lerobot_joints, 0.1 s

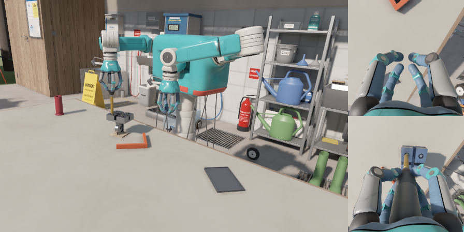R joints 89 18 -64 68 84 -98 -97, 499 -3 228, -1 0 -100, -96 29 1, 24, tips 0 -18 122, 19 0 122, 0 19 122, -19 0 123. L joints 85 72 -86 121 -87 75 -45, 392 269 179, 0 0 -100, -34 -94 0, 16, tips 0 15 123, 15 0 123, 0 -15 123, -15 0 123. Torso joints 440. Base. Camera 1041 986 470, -66 -69 -31, -73 68 6
{"right_j1.pos": 88.8, "right_j2.pos": 17.9, "right_j3.pos": -63.7, "right_j4.pos": 68.2, "right_j5.pos": 84.2, "right_j6.pos": -97.5, "right_j7.pos": -96.8, "right_grip.pos": 19, "right_thumb_x.pos": 0.0, "right_thumb_y.pos": -18.3, "right_thumb_z.pos": 121.6, "right_index_x.pos": 18.9, "right_index_y.pos": 0.0, "right_index_z.pos": 122.4, "right_middle_x.pos": 0.0, "right_middle_y.pos": 19.2, "right_middle_z.pos": 121.8, "right_ring_x.pos": -18.5, "right_ring_y.pos": 0.0, "right_ring_z.pos": 122.7, "left_j1.pos": 84.7, "left_j2.pos": 72.4, "left_j3.pos": -85.8, "left_j4.pos": 121.3, "left_j5.pos": -87.0, "left_j6.pos": 75.0, "left_j7.pos": -44.5, "left_grip.pos": 13, "left_thumb_x.pos": 0.0, "left_thumb_y.pos": 14.9, "left_thumb_z.pos": 123.0, "left_index_x.pos": 14.9, "left_index_y.pos": 0.0, "left_index_z.pos": 123.5, "left_middle_x.pos": 0.0, "left_middle_y.pos": -14.9, "left_middle_z.pos": 123.4, "left_ring_x.pos": -15.1, "left_ring_y.pos": 0.0, "left_ring_z.pos": 122.8, "t1.pos": 440.1, "forward.pos": 0.0, "left.pos": 0.0, "turn_left.pos": 0.0}

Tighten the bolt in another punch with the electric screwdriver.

{"right_j1.pos": 88.0, "right_j2.pos": 18.1, "right_j3.pos": -63.9, "right_j4.pos": 68.9, "right_j5.pos": 83.9, "right_j6.pos": -96.8, "right_j7.pos": -96.6, "right_grip.pos": 7, "right_thumb_x.pos": 0.0, "right_thumb_y.pos": 12.4, "right_thumb_z.pos": 98.9, "right_index_x.pos": -23.9, "right_index_y.pos": 0.0, "right_index_z.pos": 83.4, "right_middle_x.pos": 0.0, "right_middle_y.pos": -21.7, "right_middle_z.pos": 85.8, "right_ring_x.pos": 24.7, "right_ring_y.pos": 0.0, "right_ring_z.pos": 83.1, "left_j1.pos": 84.7, "left_j2.pos": 72.4, "left_j3.pos": -85.7, "left_j4.pos": 121.2, "left_j5.pos": -86.9, "left_j6.pos": 75.1, "left_j7.pos": -44.6, "left_grip.pos": 13, "left_thumb_x.pos": 0.0, "left_thumb_y.pos": 15.0, "left_thumb_z.pos": 123.0, "left_index_x.pos": 15.4, "left_index_y.pos": 0.0, "left_index_z.pos": 123.6, "left_middle_x.pos": 0.0, "left_middle_y.pos": -15.2, "left_middle_z.pos": 123.6, "left_ring_x.pos": -15.1, "left_ring_y.pos": 0.0, "left_ring_z.pos": 122.7, "t1.pos": 439.9, "forward.pos": 0.0, "left.pos": 0.0, "turn_left.pos": 0.0}
